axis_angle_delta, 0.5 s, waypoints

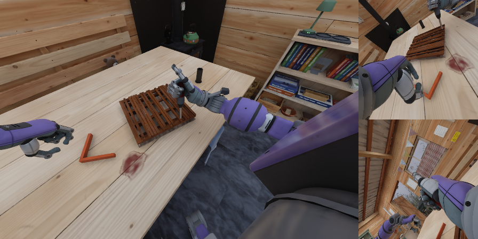R 466 -177 244, -14 96 26, 95 5 31, 0, tips 65 95 80, 21 33 66, 5 32 67, -11 32 65. L 503 178 144, 0 1 -100, -59 81 1, 4, tips 17 -33 106, 18 -61 108, 6 -43 74, -10 -40 66. Base. Head -32 51. Camera 168 -40 489, 54 -33 -77, -53 -85 0

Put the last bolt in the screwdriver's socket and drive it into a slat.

right position: 0.1 0.1 -0.6; rotation: -0.97 -0.21 0.11 0.3; thumb: -0.2 0.1 0.0; index: 0.0 0.1 -0.3; middle: 0.0 0.3 -0.8; ring: 0.0 0.4 -0.7
left position: 0.0 0.0 0.0; thumb: 0.0 0.0 0.0; index: 0.0 0.0 0.0; middle: 0.0 0.0 0.0; ring: 0.0 0.0 0.0
base: 0.0 0.0 0.0
head: 0.1 0.0
